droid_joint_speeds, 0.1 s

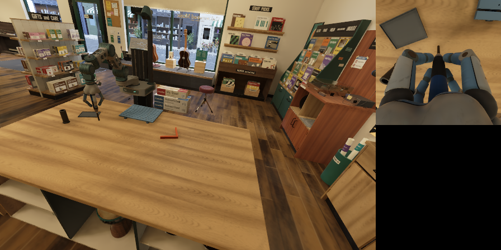R joints 4 -12 33 84 0 63 -42, 665 49 145, 0 0 -100, 65 76 0, 37, tips 0 -28 157, 28 0 157, 0 28 157, -28 0 157. Torso joints 554. Base. Camera 1580 959 695, -84 -16 -51, -24 96 10

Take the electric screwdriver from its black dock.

[0.01, -0.01, -0.02, 0.07, 0.00, -0.05, 0.01, 0.77, 0.000, 0.000, 0.000, 0.000, 0.000, 0.000, 0.000, 0.000, 0.000, 0.000, 0.000, 0.000, 0.000, 0.000, 0.000, 0.00]
